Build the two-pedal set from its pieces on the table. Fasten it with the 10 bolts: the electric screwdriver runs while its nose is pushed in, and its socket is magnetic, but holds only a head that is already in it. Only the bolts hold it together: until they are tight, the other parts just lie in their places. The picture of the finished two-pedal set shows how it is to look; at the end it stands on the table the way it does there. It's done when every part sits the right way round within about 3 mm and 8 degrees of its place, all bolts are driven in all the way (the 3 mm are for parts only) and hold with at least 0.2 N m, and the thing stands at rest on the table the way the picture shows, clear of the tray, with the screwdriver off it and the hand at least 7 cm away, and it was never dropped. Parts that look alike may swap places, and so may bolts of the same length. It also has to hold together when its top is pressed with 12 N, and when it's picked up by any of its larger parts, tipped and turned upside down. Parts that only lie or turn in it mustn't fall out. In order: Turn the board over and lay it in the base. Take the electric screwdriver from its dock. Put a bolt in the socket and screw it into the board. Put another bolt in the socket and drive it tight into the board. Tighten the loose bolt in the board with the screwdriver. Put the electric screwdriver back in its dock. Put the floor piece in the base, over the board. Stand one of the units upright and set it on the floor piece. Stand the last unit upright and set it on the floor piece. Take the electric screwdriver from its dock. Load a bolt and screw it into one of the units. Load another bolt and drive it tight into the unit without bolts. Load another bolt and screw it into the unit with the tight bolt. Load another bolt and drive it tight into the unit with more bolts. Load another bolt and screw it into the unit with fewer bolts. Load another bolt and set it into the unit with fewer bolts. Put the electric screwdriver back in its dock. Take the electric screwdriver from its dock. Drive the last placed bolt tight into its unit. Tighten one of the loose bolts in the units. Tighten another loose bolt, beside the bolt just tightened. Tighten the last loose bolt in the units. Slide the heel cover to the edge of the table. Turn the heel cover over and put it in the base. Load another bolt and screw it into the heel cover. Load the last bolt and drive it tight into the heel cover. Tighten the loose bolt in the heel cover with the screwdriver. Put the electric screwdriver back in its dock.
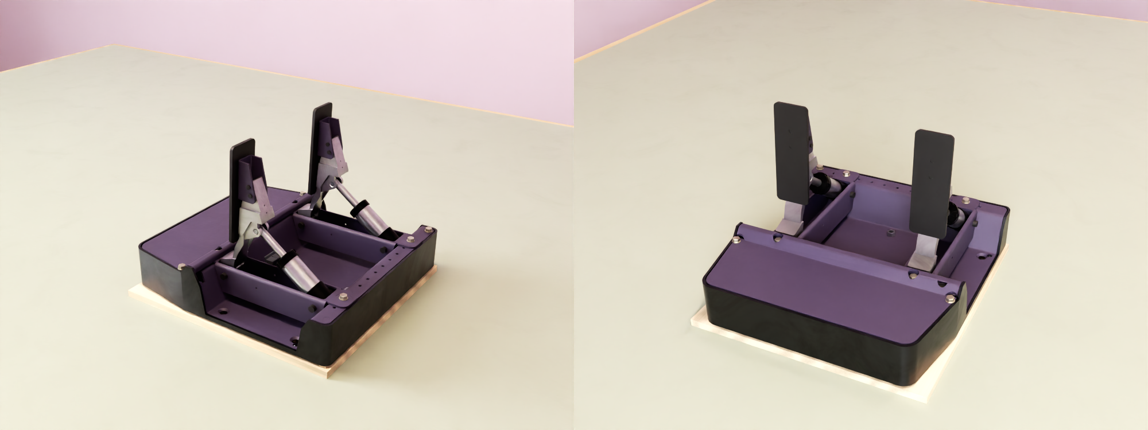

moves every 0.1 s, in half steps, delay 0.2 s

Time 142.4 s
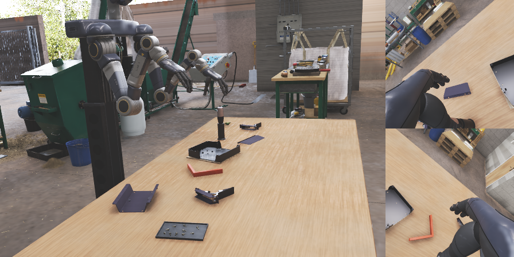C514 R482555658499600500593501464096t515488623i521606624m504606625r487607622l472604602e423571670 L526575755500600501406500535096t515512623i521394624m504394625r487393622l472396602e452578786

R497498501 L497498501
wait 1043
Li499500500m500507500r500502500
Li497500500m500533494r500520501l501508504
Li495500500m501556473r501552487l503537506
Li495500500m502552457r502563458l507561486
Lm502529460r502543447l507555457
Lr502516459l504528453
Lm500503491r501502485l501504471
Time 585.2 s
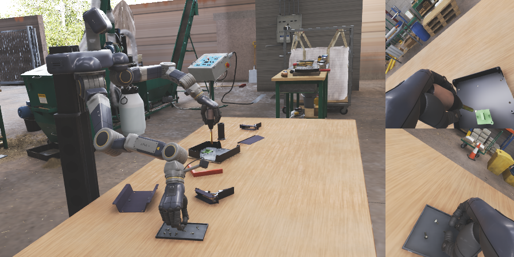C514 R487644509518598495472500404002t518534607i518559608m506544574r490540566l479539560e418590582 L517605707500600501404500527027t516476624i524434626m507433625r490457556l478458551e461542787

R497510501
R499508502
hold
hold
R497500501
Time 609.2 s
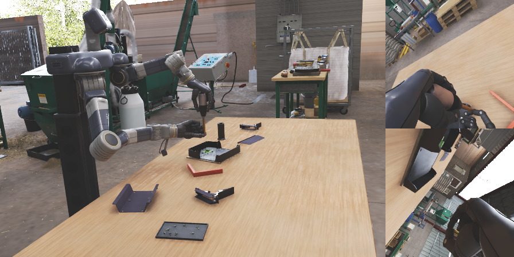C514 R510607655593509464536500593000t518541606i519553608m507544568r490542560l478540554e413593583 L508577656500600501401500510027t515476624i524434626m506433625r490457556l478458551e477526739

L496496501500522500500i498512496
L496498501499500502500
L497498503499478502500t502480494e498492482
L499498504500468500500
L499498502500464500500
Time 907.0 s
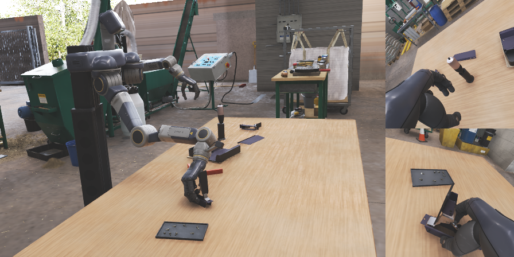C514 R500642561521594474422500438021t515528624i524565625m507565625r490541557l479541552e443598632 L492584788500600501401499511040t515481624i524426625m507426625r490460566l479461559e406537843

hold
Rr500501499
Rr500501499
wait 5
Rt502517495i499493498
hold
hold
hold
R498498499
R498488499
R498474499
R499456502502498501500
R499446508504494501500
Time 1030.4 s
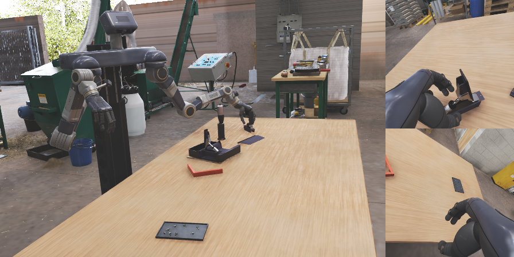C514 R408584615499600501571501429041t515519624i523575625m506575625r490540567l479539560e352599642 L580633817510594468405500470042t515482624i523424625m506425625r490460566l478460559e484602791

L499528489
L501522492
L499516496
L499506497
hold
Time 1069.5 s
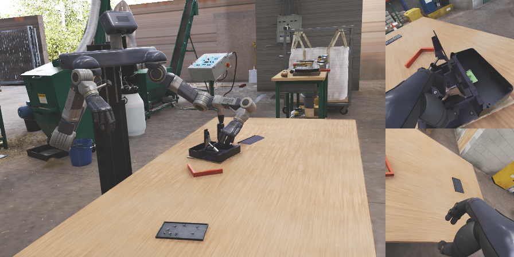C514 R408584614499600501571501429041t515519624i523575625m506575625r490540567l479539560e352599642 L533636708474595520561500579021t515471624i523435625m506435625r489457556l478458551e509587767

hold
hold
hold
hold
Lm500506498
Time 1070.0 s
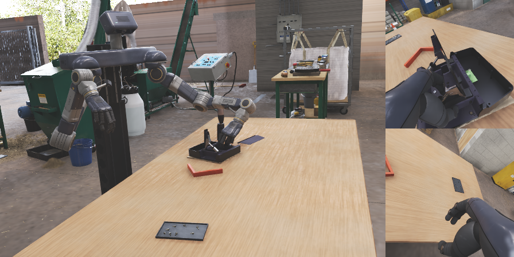C514 R408584614499600501571501429041t515519624i523575625m506575625r490540567l478539560e352599642 L533636708474595520561500579016t516468623i523437625m506436624r489456556l478458551e509588767

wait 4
Lt500491498i499506499m499505499
Lt500494498i500504499m499503499
Lt500496499
Lt500497500i500503500m500502500
Li500502500r500501501
Lt500497500m500501500l500500501
Lt500498500i500501500
Lt500499500m500500499r500499500l500501500
Lt500501500i500499500m500499500r500499499l500500499
Lt500502500i500498500m500497500
Lt500504499i500496499m500496500
Li500496500
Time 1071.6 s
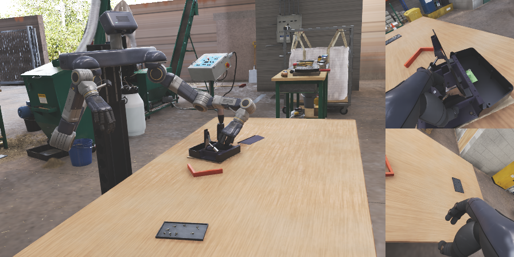C514 R408584614499600501571501429041t515519624i523575625m506575625r490540567l479539560e352599642 L533636708474595520561500579019t515470624i524436625m506435624r489456556l478458551e509588767

Lt500504500i500496500r500501503l500501503
Lt500503501m500498501r500501505l500501504
Lt500508501i500494500m500494501r500501505l500501504
Li500494500m500493501r500501505l500501505
Lt500506500r501501505
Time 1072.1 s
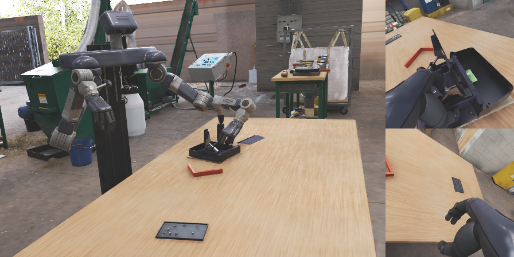C514 R408584614499600501571501429041t515519624i523575625m506575625r490540567l479539560e352599642 L533637708474595520561500579029t515475624i524431625m506431625r489457559l478459554e509588767

Lr501501504l501501504
Li500499500r500501503
Lr500501502
hold
L500496500
L503488499
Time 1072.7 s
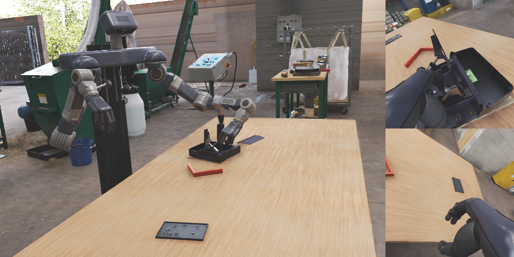C514 R408584614499600501571501429041t515519624i523575625m506575625r490540567l479539560e352599642 L533636708474595520561500579042t515482624i524425625m506425625r490460566l479461559e509588767

L505476498
L506464494
L511454491
L517446489
L520440486
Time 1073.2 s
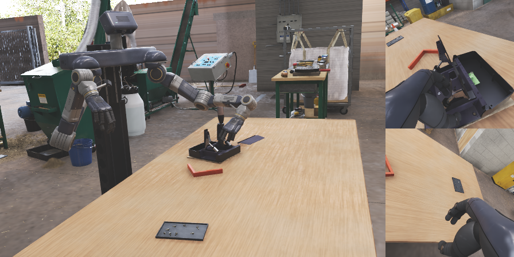C514 R408584615499600501571501429041t515519624i523575625m506575625r490540567l479539560e352599642 L535631707474595520561500579042t515482624i524425625m506425625r490460566l479461559e510586766

L520440484
L517452487
L513466492
L506482496
hold
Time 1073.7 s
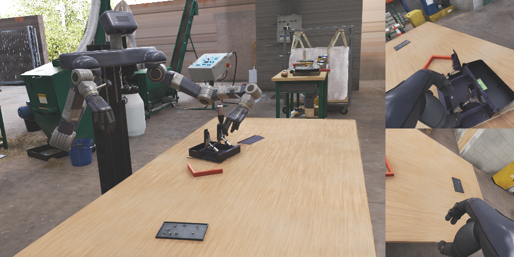C514 R408584614499600501571501429041t515519624i523575625m506575625r490540567l479539560e352599642 L541616702474595520561500579042t515482624i524425625m506425625r490460566l479461559e516576760

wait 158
Rt500498501i500503501m500498499
Rt500490501i498512502m499484490
Rt500479501i495522501m499474475
Rt500474498i493523498m500472459
Rt500479497i496518496m499485463
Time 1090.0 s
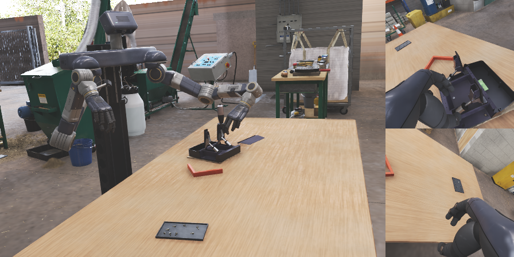C514 R408584614499600501571501429046t515513625i522583627m506565620r490540567l479539560e352599642 L541615702474595520561500579042t515482624i524425625m506425625r490460566l479461559e516576760

Rm500494479
Ri497507498m501499493
Rm501499495
hold
hold
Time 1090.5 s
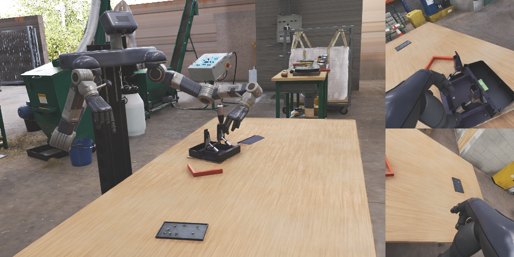C514 R408584614499600501571501429070t515489623i516603625m506544579r490540567l479539560e352599642 L541615702474595520561500579042t515482624i524425625m506425625r490460566l479461559e516576760

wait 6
Rt500504501i500496501 Lt500502500i500498500m500498500
R499502491500502500500t500510502i500490502e492496499 L509490510501492498500e504492512
R499504478500504500500t500511501i500489501e480488497 L523480519501478496500
R500508464500508500500t500512499i500486495e470482494 L541464533503460492500t500505500i500495500m500495500
R500510451500510500500t500511494i500488491e465476492 L556450545503448491500t500502500i500499500m500499500
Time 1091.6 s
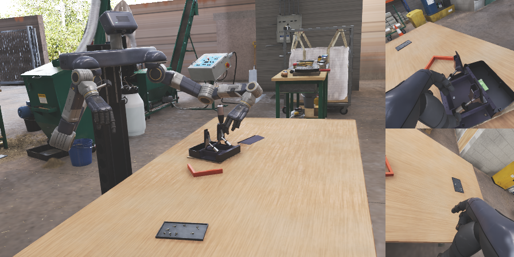C514 R408585613499600501570501429062t515494624i515599625m506543575r490540567l479539560e350598642 L542614703474595519557499582045t515483624i524423625m506423625r490460566l479461559e517575763

R501512443500512500500t500512488i501486483e475480493 L565442552504440489500t500505500i500495500m500496500
R499514441498512499500t501512484i501489487 L566442554506436489500
R499518436498512499500t501510487i501490492 L568444555506436489500i500497500
R499520434498512499500t501513493i501490498 L566446553504438489500
R499518434498514499500i501489500 L565446550504438489500
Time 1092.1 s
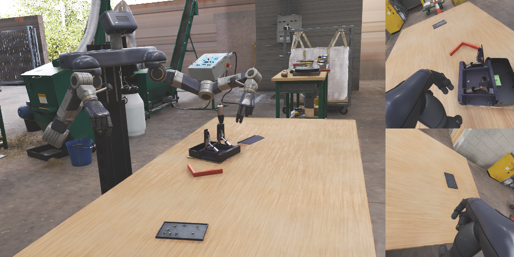C514 R409588598499600501563501422031t516514611i516577609m506543575r490540567l479539560e345594640 L559600716475596510507492599055t515488624i524418625m506419626r490460566l479461559e516572778

R499514436498514499500t502511500i501495500 L561446549506436489500e499476540
R498512438498512499500t501506500i500498500e504486482 L561446551506438489500
R498510438498512499500t500501498i501495497m500500498r500500498l500500499 L560444553506438489500
R496514437498512499500t500507496i502486494m500500497r500500497l500500497 L564442554505436487500
R497518435498514499500t501515493i504480490m500500497r500500497l501500497 L565442556505436487500
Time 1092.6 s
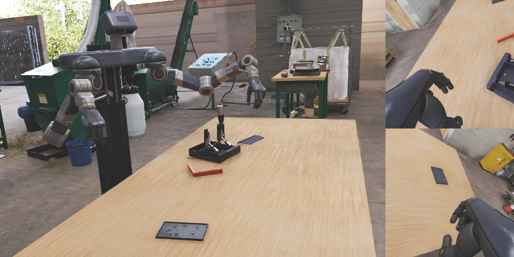C514 R409593580499600501553501415012t517528607i517567608m506543575r490540567l479539560e347591636 L577586729482598501449490586055t515489624i524418625m506418626r490460566l479461559e515565788

R497516435498514499500t502515494i503485493m500500497r500500497 L565442556506438489500
R497514435498512499500t500496502i498510505m500500502r500500502l500500502 L565442552506438489500
R500514439498512499500r500500502l500500502 L566444548506438487500
R501516443500512500500t500491504i498513506 L562446547506438487500e512444489
R499512453500510500500t500496502i499505502r500500501l500500501 L552452539505448491500
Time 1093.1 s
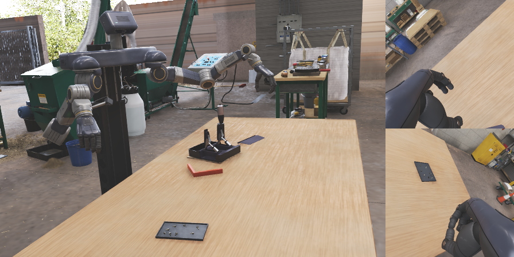C514 R409597564500600501543501410000t518538602i520552602m506543571r490540563l479539557e350588632 L593572743492600498412494547056t515489624i524418625m506418626r490460566l479461559e517557790

R500508464498508499500 L540464531505460493500
R498506480 L523480519502476494500
R498502493
hold
hold
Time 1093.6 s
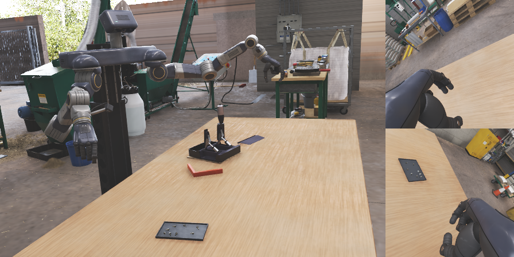C514 R410600552500600501536501407009t518529606i518565608m506543574r490540566l479539559e354584629 L607561752500600500400500506056t515489624i524418625m506418626r490460566l479461559e519546787

hold
hold
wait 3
B502494505
B506482517
B511468530
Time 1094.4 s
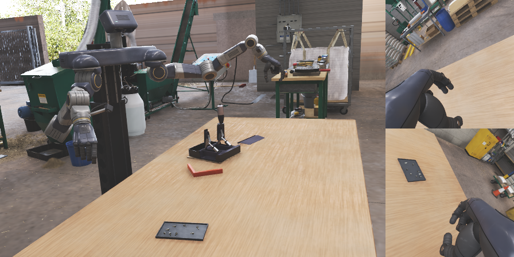C514 R410600552500600501536501407009t518529606i518565608m506543574r490540566l479539559e354584629 L607561752500600500400500505056t515489624i524418625m506418625r490460566l479461559e519546787

B516457540
B518452544
B517454542
B513463534
B508477522
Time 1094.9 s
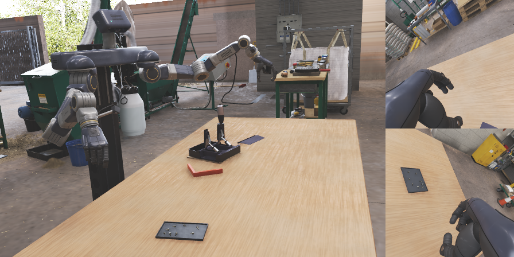C514 R423600537500600501546501411009t518529606i518565608m506543574r490540566l479539559e359584607 L596561759500600501400500494056t515489624i524418625m506418626r490460566l479461559e505546783

B503490510
B502488511
B504475523
B507460536
B508451543
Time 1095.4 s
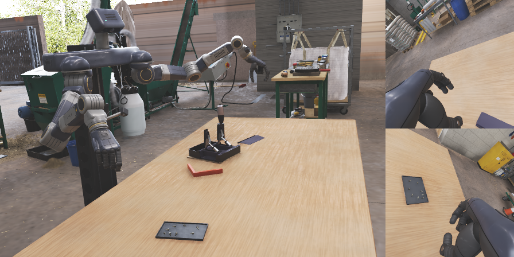C514 R434600529499600500553500416009t518529606i518565608m506543574r490540566l479539559e364584593 L588561764500600500401500486056t515489624i524418625m506418625r490460566l479461559e495546780

B508449544
R498498499 B507456538
B506469528
B503485514
B500491509
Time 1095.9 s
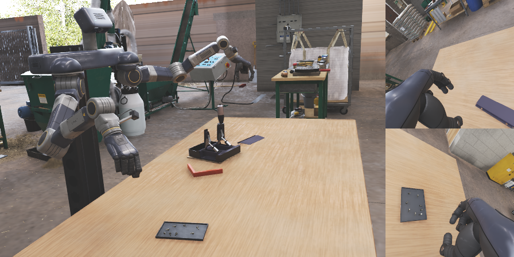C514 R450601513500600501565501424009t518529606i518565608m506543574r490540566l479539559e372584568 L568560768501600501404501471056t515489624i524418625m506418626r490460566l479461559e474546773

B499482517
B499465531
B499453540
B499448543
B499451541
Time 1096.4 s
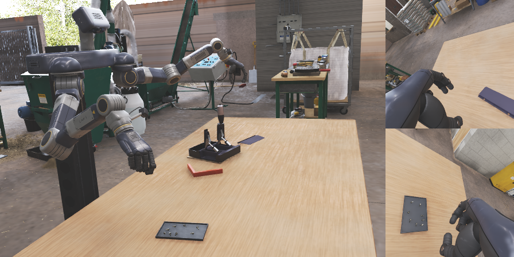C514 R461599511499600500572500431009t518529606i518565608m506543574r490540566l479539559e378584553 L555562776500600500407500462056t515489624i524418625m506418626r490460566l479461559e458546767

B499460534
B500475522
hold
hold
hold
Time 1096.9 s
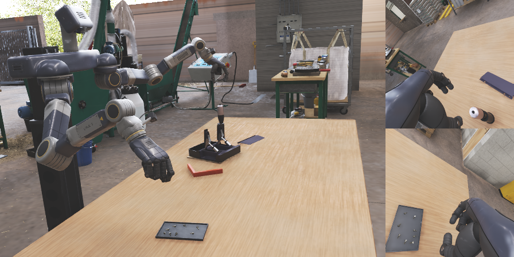C514 R472601501500600501580501440009t518529606i518565608m506543574r490540566l479539559e384584538 L534560774500600501412501452056t515489624i524418625m506418626r490460566l479461559e442546759

hold
hold
hold
hold
hold
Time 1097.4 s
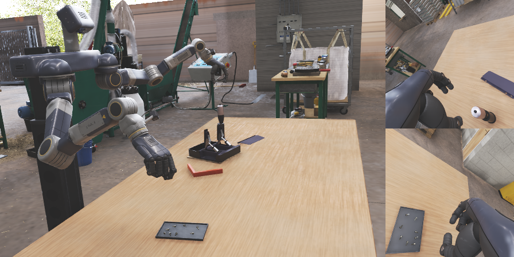C514 R472600502499600500580501440009t518529606i518565608m506543574r490540566l479539559e385584538 L534561776500600500412500452056t515489624i524418625m506418626r490460566l479461559e442546759

hold
hold
hold
hold
hold
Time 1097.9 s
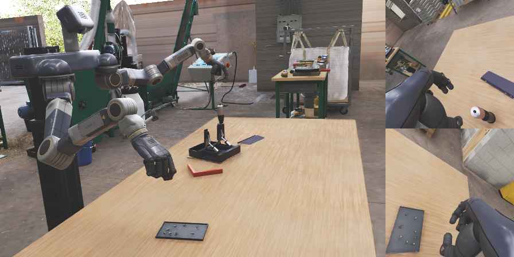C514 R472600502499600500580501440009t518529606i518565608m506543574r490540566l479539559e385584538 L534561776500600500412500452056t515489624i524418625m506418626r490460566l479461559e442546759

hold
R498508499 L498506499
R498522499e502522501 L498522499e503522499
R498538499e503540499 L497538501e503540499
R497548501e503552497 L498550499e503552497
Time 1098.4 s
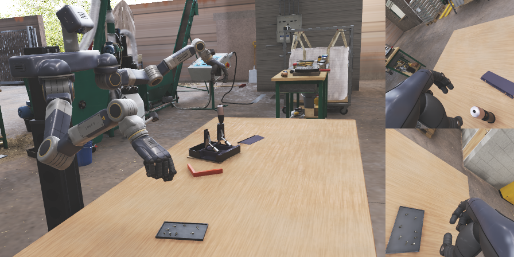C514 R472602502499600500580501440009t518529606i518565608m506543574r490540566l479539559e384586538 L534563776500600500412500452056t515489624i524418625m506418626r490460566l479461559e442548759

R498552499e503556497 L498552499e503556497
R498556499e503558497 L496554499e503556499
R498550499e502556494 L496550499e503552499
R497538501e503546492 L497538501
R497524501e503532491 L498522499
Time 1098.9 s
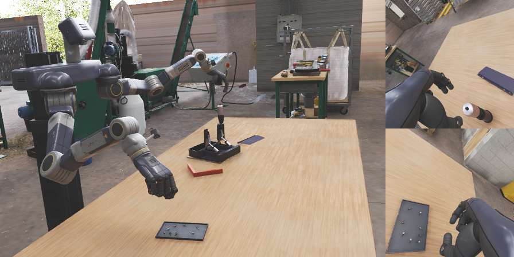C514 R472617502499600500580501440009t518529606i518565608m506543574r490540566l479539559e384600539 L534578776500600500412500452056t515489624i524418625m506418626r490460566l479461559e442563759

R498508499
hold
hold
L497502501
hold
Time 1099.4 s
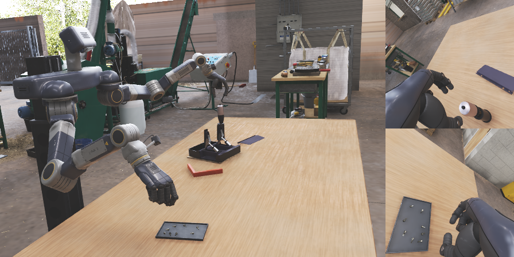C514 R472620502500600500580501440009t518529606i518565608m506543574r490540566l479539559e385604538 L534581776500600500412500452056t515489624i524418625m506418626r490460566l479461559e442566758

hold
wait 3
L496500499
L496518501e494506504
L495540502
L495536502
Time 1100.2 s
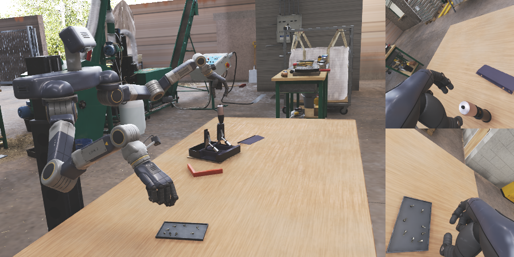C514 R472620502499600500580501440009t518529606i518565608m506543574r490540566l479539559e385604538 L534581776500600501412500452056t515489624i524418625m506418625r490460566l479461559e442566759

hold
hold
hold
hold
hold
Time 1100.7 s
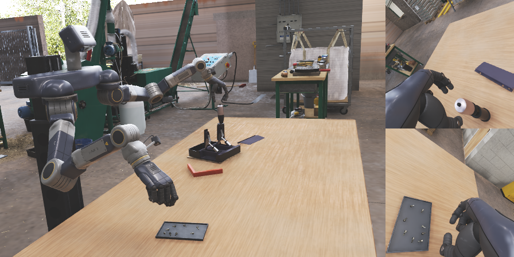C514 R472620502499600500580501440009t518529606i518565608m506543574r490540566l479539559e384604538 L534587776500600500412500452056t515489624i524418625m506418626r490460566l479461559e440570760

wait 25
L498504499
L500514500
L500528500
L499544502
L497550501503500499500
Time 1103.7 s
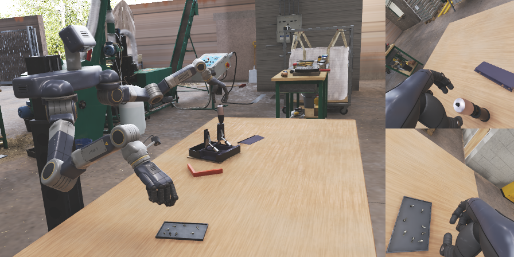C514 R472620502499600500580501440009t518529606i518565608m506543574r490540566l479539559e384604538 L534589776500600500412500452056t515489624i524418625m506418625r490460566l479461559e440571759

L498552499
L498550499503500497500
L497552501e487530502
L497552501
L497546501501500498500
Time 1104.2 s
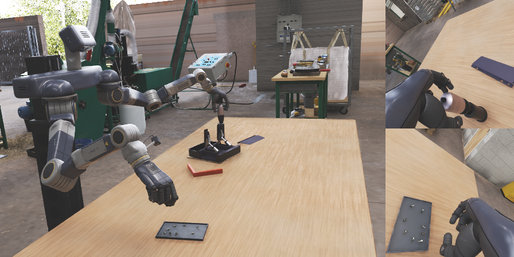C514 R472620502499600500580501440009t518529606i518565608m506543574r490540566l479539559e384604538 L534603776501600502412502452056t515489624i524418625m506418625r490460566l479461559e438580759

L498536499t500497500i500501500m500501500
L496524499t501492500i499503500m500504499r500500498l500500499
L498516499t501487499i499506500m500506499r500500497l500500497
L499508502t501483498i499509499m500508498
L497504501t499504500i501500500m500499500r500500502l500500501
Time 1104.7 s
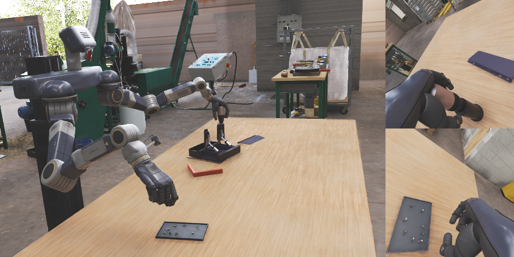C514 R472620502499600500580501440009t518529606i518565608m506543574r490540566l479539559e385604538 L534614776502600503412503452049t515484624i524419625m506420625r490460565l479461559e435586759

Lt499509501i501497500m500497501r500500502l500500502
Lt499511501r500500502
Lt500505500l500500501
Lt500501500
hold
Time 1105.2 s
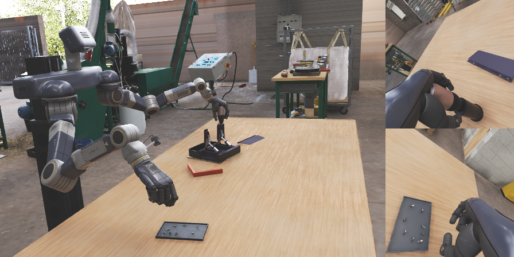C514 R472620502499600500580501440009t518529606i518565608m506543574r490540566l479539559e385604538 L534615777502600503412503452050t515486624i524421625m506421625r490460566l479461559e435587759

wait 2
Lt500496500i500504500m500504500
Lt500494500i499503500m500503500
Lt501488499i499505500m500505499r500500497l500500498
L497500501t501482497i499508499m500508498
Lt501481496i499510499m500510498r500500497l500500497
Lt501483496i500510498m500509498r500500497l501500497
Lt501483496i500508499m500507499r500500497
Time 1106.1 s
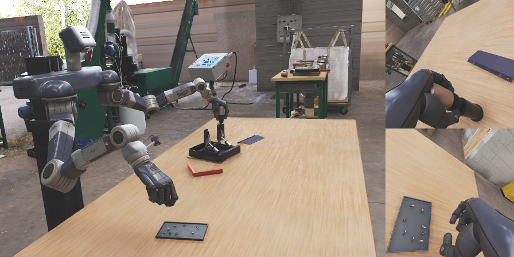C514 R472620502499600500580501440009t518529606i518565608m506543574r490540566l479539559e385604538 L534615777502600503412503452031t515475624i523428625m506429624r490460563l479461558e435587759

Lt501482495r500500497l500499498
Li499508499m500507499r500500497l500500498
Lt502482495m500507498l500500498
Lr500499497l500499498
Ll500499498
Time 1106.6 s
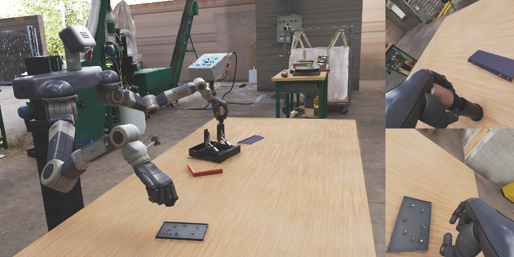C514 R472620502499600500580501440009t518529606i518565608m506543574r490540566l479539559e385604538 L534615777502600503412503452028t515474624i523431625m506432624r490460559l479460554e435587759

hold
Lr499499499l500499499
hold
Lr500498499
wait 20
Lt502482495
hold
hold
hold
hold
hold
hold
hold
hold
hold
hold
hold
hold
hold
Li499508498
Lt503482495
hold
hold
